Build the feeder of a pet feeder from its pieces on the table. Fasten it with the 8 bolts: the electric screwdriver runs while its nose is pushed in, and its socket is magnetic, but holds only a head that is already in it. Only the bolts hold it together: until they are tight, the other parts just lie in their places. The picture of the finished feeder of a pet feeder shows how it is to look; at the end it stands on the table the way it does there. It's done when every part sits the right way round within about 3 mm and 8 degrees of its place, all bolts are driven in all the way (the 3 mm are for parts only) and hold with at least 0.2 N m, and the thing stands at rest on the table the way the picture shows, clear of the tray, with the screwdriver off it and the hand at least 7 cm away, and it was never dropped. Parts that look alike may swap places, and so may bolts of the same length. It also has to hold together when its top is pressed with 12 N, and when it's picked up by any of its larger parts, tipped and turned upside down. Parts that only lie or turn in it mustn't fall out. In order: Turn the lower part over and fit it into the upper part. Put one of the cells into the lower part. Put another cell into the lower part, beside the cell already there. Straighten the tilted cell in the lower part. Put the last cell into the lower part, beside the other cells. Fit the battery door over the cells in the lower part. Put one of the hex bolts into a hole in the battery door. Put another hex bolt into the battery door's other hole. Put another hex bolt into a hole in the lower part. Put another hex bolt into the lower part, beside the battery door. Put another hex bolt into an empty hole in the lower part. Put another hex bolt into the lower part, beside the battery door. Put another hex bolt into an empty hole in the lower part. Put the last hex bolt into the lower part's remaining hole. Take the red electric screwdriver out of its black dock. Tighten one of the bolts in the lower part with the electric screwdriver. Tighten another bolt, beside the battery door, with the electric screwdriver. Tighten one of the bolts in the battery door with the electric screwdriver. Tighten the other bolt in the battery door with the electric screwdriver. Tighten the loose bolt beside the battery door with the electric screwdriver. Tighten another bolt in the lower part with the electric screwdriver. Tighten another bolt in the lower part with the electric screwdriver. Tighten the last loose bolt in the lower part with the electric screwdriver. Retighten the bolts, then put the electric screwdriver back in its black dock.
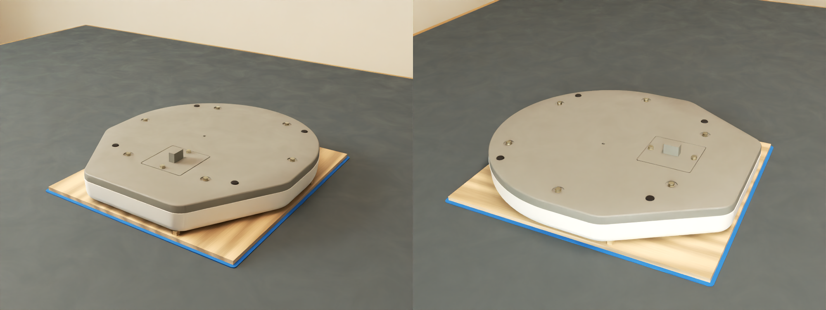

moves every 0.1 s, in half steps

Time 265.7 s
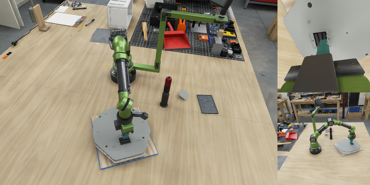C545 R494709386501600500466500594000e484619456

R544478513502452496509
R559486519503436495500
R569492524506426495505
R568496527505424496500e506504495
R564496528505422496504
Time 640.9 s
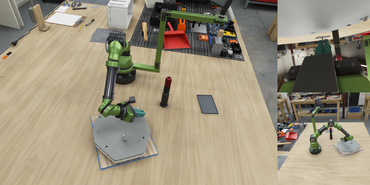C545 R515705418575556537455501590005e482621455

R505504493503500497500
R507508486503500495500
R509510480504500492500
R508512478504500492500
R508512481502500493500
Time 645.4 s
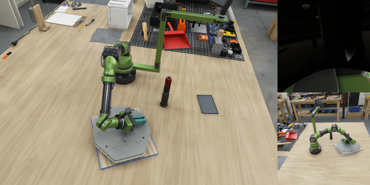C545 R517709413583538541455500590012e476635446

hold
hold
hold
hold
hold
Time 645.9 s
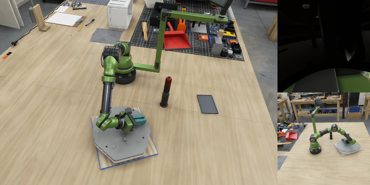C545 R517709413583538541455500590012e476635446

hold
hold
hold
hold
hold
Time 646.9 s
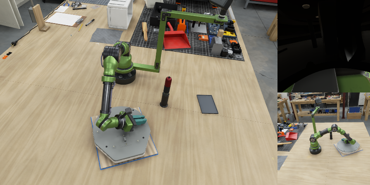C545 R517709413583538541455500590012e476635446

hold
hold
hold
hold
hold
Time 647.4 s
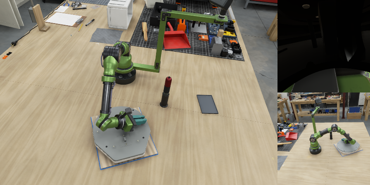C545 R517709413583538541455500590012e476635446

hold
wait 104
R500496500
R498490501
R499480508498496501500
R500470518498494504504
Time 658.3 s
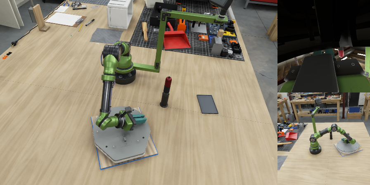C545 R517707413582539542455501589012e476633447

R499466542495486509500
R495468569491476515509
R491468590487468519500
R488468603482462522510
R489472607476456525500
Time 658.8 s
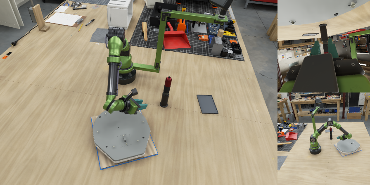C545 R516698433564555553436501576026e482615460

R488474605473450527507
R487474601468444527500
R488474595462438523508
R490476583458436519500
R493478570456436516507
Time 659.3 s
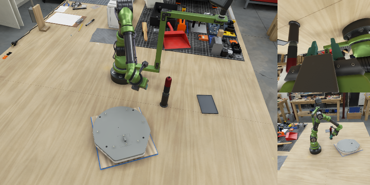C545 R514691459520583552406502534041e489597489

R500480554452436511500
R510482541453436505508
R522484526452436498500
R531488516452436492507
R547490503455436486500
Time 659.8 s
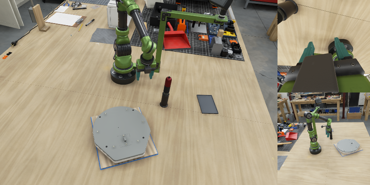C545 R518687469497599513404500474063e485593520

R562492493458438480505
R570498484462444479500
R573502479469450479500
R557504481479464481500
R535502489488480489500
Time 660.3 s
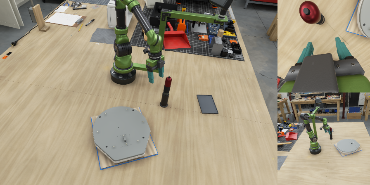C545 R535686465516597483427500431068e481594527

R516502494495492494500
R506500498497498497505
R500500500500500500500
R500500500
hold
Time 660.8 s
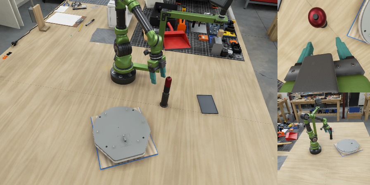C545 R537686464518596481430499428073e481594526

R500500500500500500497
hold
hold
hold
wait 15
R502502499500500500503
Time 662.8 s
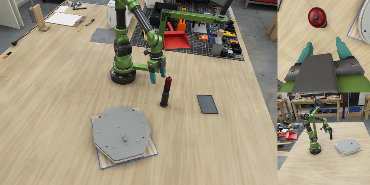C545 R537687464518596481430499428070e481594526

R506504495
R514506486500500500494
R528508472
R539510463500500500485
R540512464
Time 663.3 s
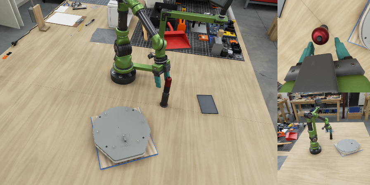C545 R544689457518597481430499428058e486593517

R536510468500500500490
R528506474
R522504479
R514502486499500498500
R506500492
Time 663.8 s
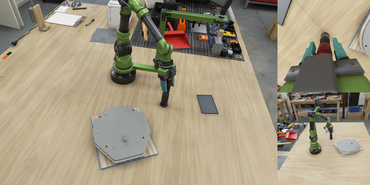C545 R549690452518597481430499428053e491593508

R503498497
R502498499500500500503
R500500500500500500460
R500500500500500500460
R500500500500500500460
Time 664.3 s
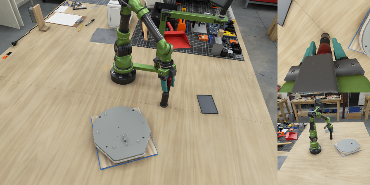C545 R550690452518597481430499428051e491593507

R500500500500500500460
R500500500500500500490
R500500500500500500490
R500500500500500500490
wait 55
R500496500
R500490500
R502474499
R502456499
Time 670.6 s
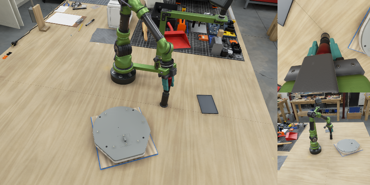C545 R550688451518597481430499428037e491593509

R499440498
R496430498
R496428495
R496430493
R489438478500504500500
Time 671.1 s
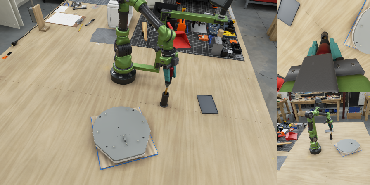C545 R549670450518597481430499428037e487593515

R474450459500508500500
R459468438500510500500
R450486420500512500500
R442502413500514500500
R439510416499516498500
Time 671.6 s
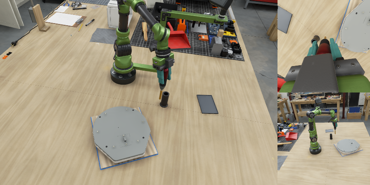C545 R538663433516597480423500436037e488593510

R436516418499514498500
R434524420500514500500
R438530427500514500500
R445532436500512500500
R459526453500508500500
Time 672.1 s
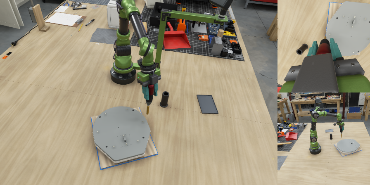C545 R521671413515597479416501446037e489595497

R474516472
R490506488498502501500
hold
R500498500
hold
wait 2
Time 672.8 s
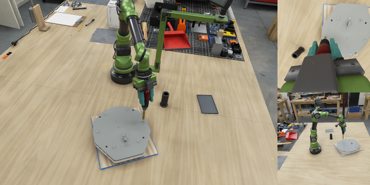C545 R517673409514597478415500448037e489596494

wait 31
R500500500
R500506500
R500514503
R499522506
R498524504
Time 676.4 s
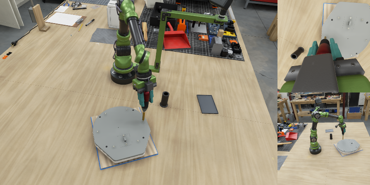C545 R517676410514596478415500448037e489596494

R500518503
R498512501
R500508500
R500508500
R500508500
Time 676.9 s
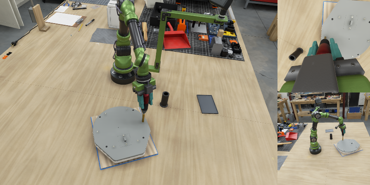C545 R517680410513597478415500448037e490596493

R500510500
hold
R499508498
hold
hold
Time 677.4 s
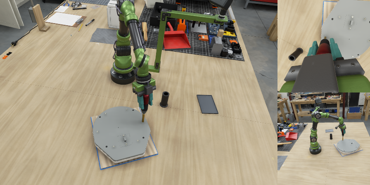C545 R517680410514597478415500448037e490596492

hold
hold
hold
R500508500
hold
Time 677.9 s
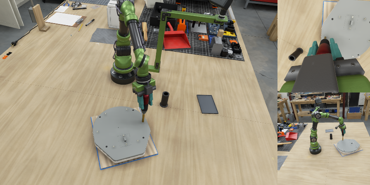C545 R517680410514597478415500448037e490596492

R501508502
hold
R500508500
R500510500
hold
